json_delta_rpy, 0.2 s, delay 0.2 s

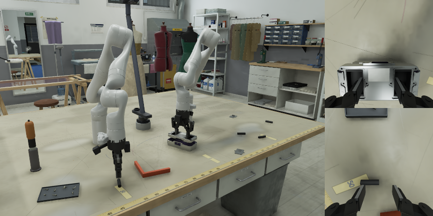R 515 -443 56, 0 0 -100, -93 38 0, 58. L 382 22 74, -1 1 -100, 95 30 -1, 63. Camera 1424 -866 599, -78 56 -27, 58 81 0

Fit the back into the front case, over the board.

{"right": {"position": {"x": 0.0, "y": -0.1, "z": 0.0}}, "left": {"position": {"x": 0.5, "y": -0.4, "z": -4.5}, "rotation": {"roll": 0.5, "pitch": 0.7, "yaw": 0.0}, "grip": 0.62}}
